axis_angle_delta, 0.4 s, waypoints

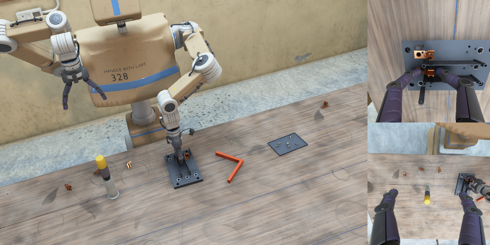R 273 -214 387, 0 0 -100, 0 100 0, 126, tips 0 -74 146, 0 74 147. L 339 94 32, 0 3 -100, 100 2 0, 29, tips 0 23 146, 0 -23 147. Base. Camera 1376 -63 1025, -78 15 -61, 28 95 -12

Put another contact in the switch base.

right position: 0.0 0.0 0.0
left position: -0.1 0.0 1.2; gripper: 2.9; thumb: 0.0 0.0 0.0; index: 0.0 0.0 0.0
base: 0.0 0.0 0.0
